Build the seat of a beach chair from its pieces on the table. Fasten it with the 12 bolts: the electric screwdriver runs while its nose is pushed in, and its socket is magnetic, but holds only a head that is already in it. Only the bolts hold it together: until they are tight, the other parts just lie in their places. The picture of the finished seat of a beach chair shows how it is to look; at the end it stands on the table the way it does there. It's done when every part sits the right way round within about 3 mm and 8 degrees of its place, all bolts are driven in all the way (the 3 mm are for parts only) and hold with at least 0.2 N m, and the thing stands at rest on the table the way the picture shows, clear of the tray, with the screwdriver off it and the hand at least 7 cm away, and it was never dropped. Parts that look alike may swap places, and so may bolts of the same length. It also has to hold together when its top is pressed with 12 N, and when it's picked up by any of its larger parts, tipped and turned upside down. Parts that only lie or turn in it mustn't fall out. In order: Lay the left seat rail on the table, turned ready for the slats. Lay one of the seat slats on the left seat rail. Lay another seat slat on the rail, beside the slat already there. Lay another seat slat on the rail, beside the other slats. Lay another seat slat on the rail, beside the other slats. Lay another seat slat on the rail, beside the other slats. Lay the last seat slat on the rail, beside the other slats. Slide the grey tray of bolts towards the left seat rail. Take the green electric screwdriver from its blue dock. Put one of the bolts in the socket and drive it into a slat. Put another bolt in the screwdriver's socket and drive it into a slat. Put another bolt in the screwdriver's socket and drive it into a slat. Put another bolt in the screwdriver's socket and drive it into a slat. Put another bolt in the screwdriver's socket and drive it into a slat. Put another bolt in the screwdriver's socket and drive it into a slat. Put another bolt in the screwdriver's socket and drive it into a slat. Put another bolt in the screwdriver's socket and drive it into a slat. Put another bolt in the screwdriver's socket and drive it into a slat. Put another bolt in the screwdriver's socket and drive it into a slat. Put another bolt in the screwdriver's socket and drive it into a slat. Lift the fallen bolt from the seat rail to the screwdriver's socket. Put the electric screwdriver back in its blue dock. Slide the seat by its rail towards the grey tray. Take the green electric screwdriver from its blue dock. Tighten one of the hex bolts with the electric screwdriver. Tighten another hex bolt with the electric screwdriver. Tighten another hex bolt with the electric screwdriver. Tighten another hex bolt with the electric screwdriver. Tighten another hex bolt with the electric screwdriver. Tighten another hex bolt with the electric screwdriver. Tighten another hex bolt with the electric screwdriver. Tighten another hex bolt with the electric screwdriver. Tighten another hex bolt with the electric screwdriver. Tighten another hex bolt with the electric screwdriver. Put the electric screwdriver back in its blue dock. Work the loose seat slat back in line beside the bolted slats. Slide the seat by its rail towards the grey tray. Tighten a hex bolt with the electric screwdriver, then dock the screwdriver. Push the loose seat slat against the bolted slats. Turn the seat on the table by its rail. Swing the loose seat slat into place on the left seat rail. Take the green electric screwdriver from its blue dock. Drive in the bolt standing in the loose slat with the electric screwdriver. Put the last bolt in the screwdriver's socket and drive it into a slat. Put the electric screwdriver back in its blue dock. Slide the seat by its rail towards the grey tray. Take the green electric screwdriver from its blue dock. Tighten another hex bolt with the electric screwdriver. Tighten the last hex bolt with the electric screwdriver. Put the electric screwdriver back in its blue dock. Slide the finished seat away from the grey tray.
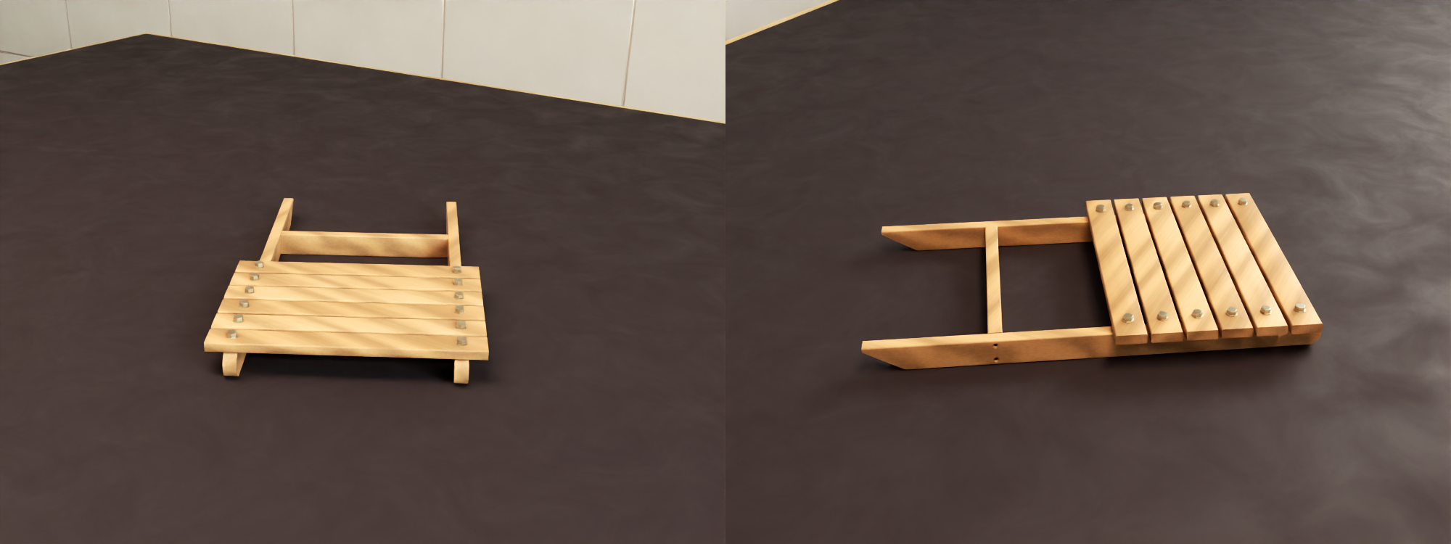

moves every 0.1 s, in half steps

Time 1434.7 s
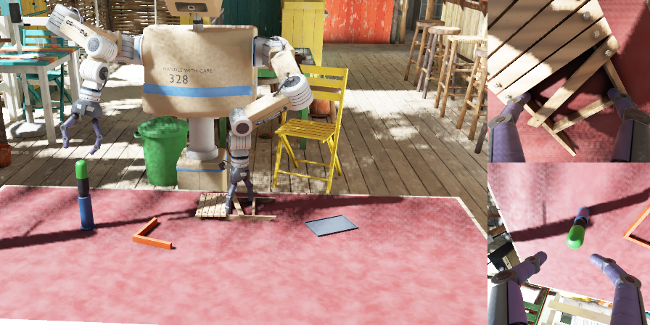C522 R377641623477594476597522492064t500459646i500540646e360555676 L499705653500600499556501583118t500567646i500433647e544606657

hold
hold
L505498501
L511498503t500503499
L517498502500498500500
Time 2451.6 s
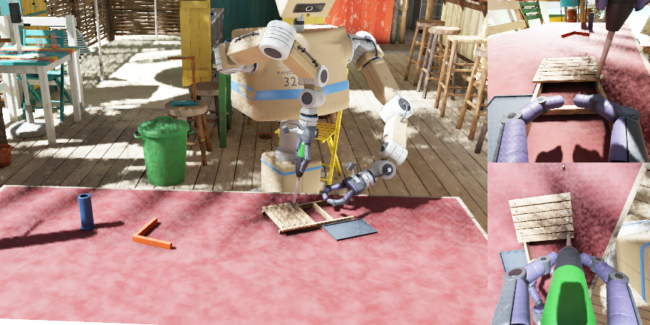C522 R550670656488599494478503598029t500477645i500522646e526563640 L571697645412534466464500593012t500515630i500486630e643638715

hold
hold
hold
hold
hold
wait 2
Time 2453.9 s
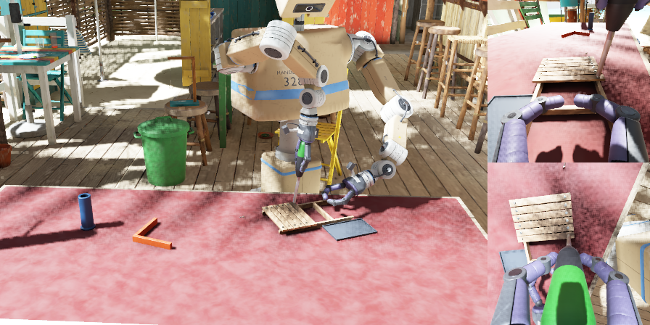C522 R550670656488599494477503597029t500477645i500522646e526563640 L571698645412534466464500593012t500515630i500486630e643638715

R498498501503480501500
R498498501504472500500e499494503
R497500502505466501500
R498500504505464501500
R499498503505466501500
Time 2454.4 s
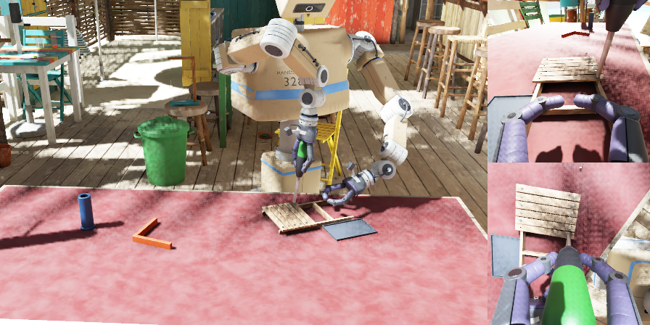C522 R550670656488599494452499588029t500477645i500522646e527562641 L571697645412534466464500593012t500515630i500486630e643638715

R498498501504470500500
R498500501504476500500
R499498503503486501500
R496496500503494498500
R481494495505498485500
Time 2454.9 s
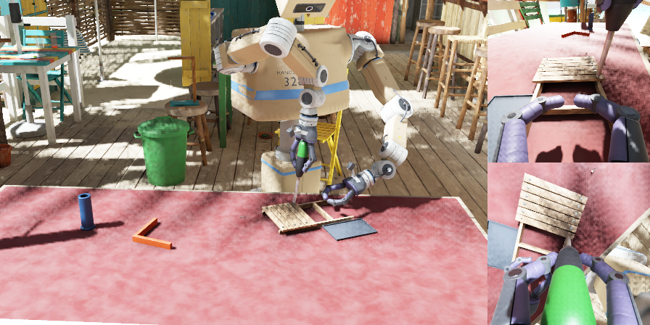C522 R550670656489599495439497579029t500477645i500522646e526561641 L571698646412534466464500593012t500515630i500486630e643638715

R463494489511500471500
R452494484514500464500
R449496483516500463500e331536440
R452500484516500463500e319562455
R455504487514502464500e320570477 Le502496496
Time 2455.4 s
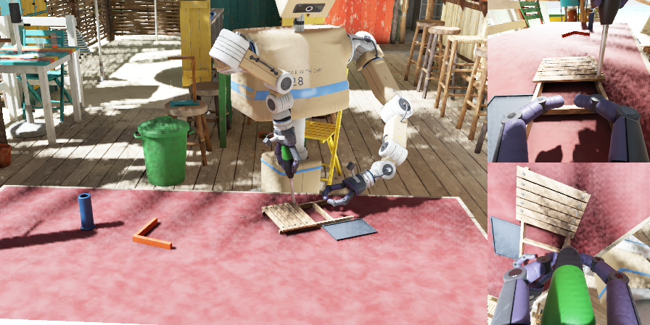C522 R539670652520598507440506579029t500477645i500522646e491567627 L571697645412534466464500593012t500515630i500486630e643638716

R472498491508502477500e385548497
R490492499 L500498504e501502497
R502482503e489504502
R503480505499502503500
R505480504502512503500i500460477
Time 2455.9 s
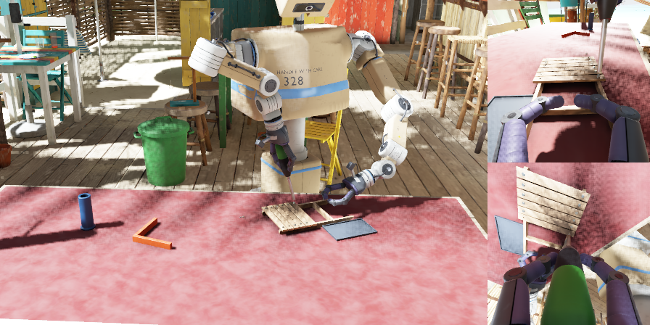C522 R537668651526596509442508581029t500477645i500522646e475573627 L571697645412534466464500593012t500515630i500486630e643637715

R507486505506526506500
R512488505509542511500
R515486505509556516500
R515486505509564516500
R515486505509568516500
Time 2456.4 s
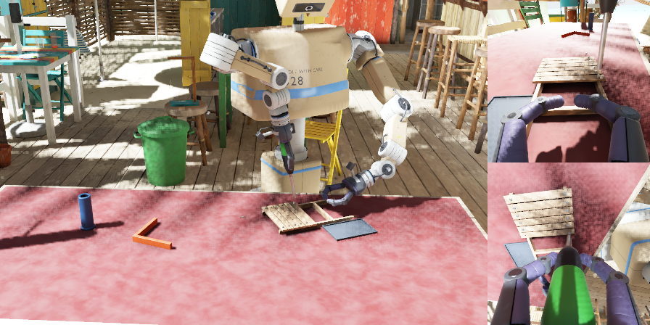C522 R540665652520598506483497599029t500477645i500522646e484569627 L571697645412534466464500593012t500515630i500486630e643637715

R513488506509570516500
R511488507506572515500
R511488507506572515500e546482508
R513488506505570513500
R512488505503572512500
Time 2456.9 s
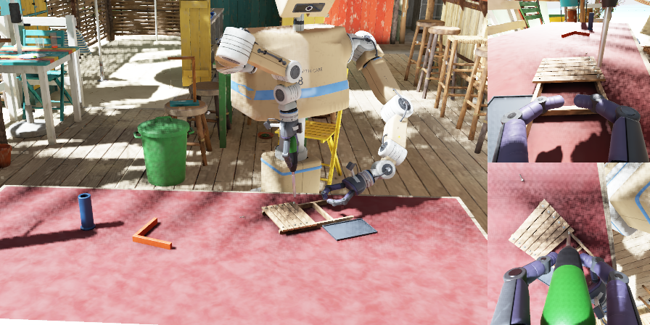C522 R542663653510599503546493588029t500477645i500522646e496565628 L571697645412534466464500593012t500515630i500486630e643638715

R513488506500572512500
R513488506500570512500
R515488505499566510500e538490513
R510494506498552508500
R507498505499536505500
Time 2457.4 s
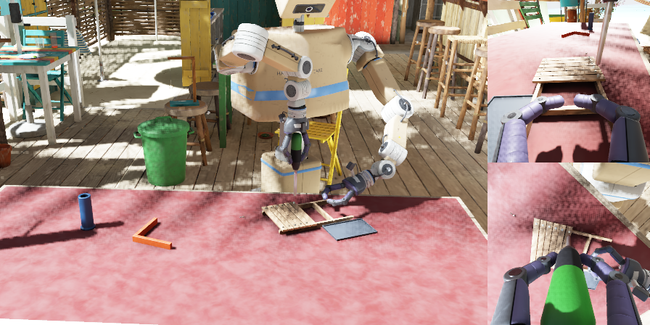C522 R545662654501600499586500551029t500477645i500522646e506563631 L571697645412534466464500593012t500515630i500486630e643638716

R505498504499520503500
hold
hold
hold
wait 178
R499490503 L499492503
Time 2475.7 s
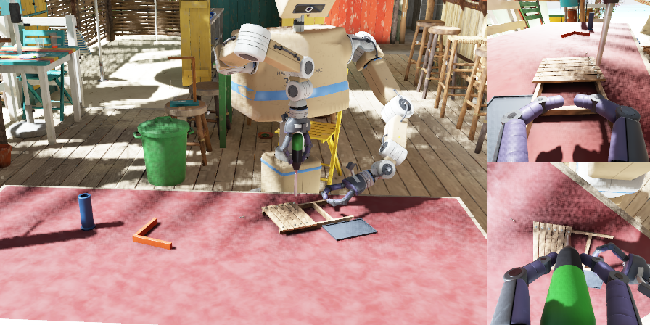C522 R546662654501600499589500546029t500477645i500522646e507563631 L571697645412534466464500593012t500515630i500486630e643638716

R499468503 L502472503
R498442501500502500500 L508450507
R497416499500506500500e469442518 L524438514498502492500
R495404491500510500500 L541438523493506483500
R489404469500522500500 L561446534486512469500
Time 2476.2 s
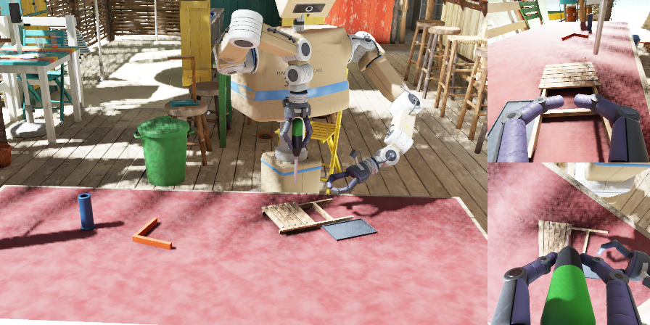C522 R545647653501600498591500542029t500477645i500522646e501553634 L575686648414539467465504594012t500515630i500486630e654634720

R484412445500536500500 L576456544484518456500e580432518
R477438421501546502500 L584466549482524446500
R471466406501550502500e456498500 L583472547482530441500
R469486398500552500500 L581478548483536438500
R467492392500556500500 L581480548486542436500
